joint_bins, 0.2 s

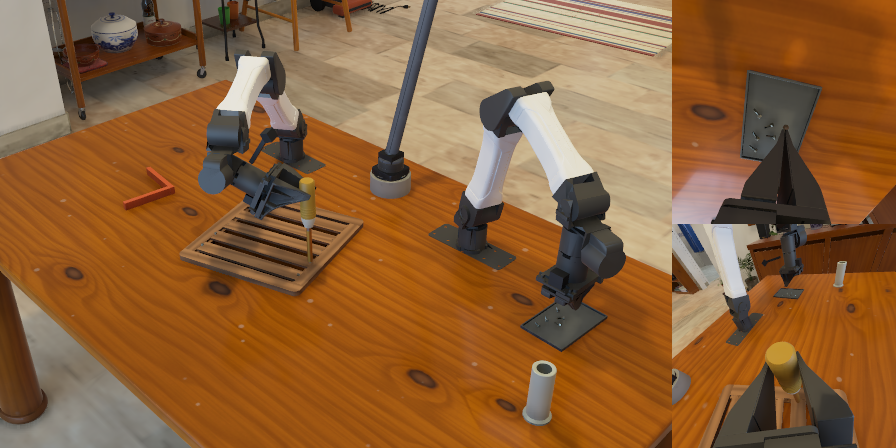R joints 33 42 64 62 24 102, 366 108 189, -43 81 -40, 88 47 1, 31. L joints -70 14 106 60 89 -71, 133 606 46, 2 -1 -100, 3 100 -1, 1. Camera 1321 1198 1026, -58 -61 -54, -72 69 -2

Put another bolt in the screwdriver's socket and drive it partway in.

128 127 131 125 127 128 72 143 126 128 129 118 157 0
